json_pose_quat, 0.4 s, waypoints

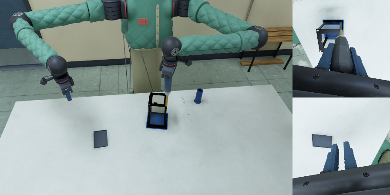R 682 -477 272, 0 0 -100, -90 -43 1, 12. L 715 34 358, 1 0 -100, 91 -41 1, 32. Base. Camera 1534 -140 1114, -69 5 -72, 8 100 -1
{"right": {"position": [0.682, -0.477, 0.272], "rotation": [0.002, 0.845, -0.535, -0.001], "gripper": 0.012}, "left": {"position": [0.715, 0.034, 0.358], "rotation": [0.003, 0.839, 0.545, 0.006], "gripper": 0.032}, "base": [0.000, 0.000, 0.000]}

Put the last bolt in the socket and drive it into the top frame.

{"left": {"position": [0.715, 0.033, 0.352], "rotation": [0.003, 0.839, 0.545, 0.002], "gripper": 0.018}}
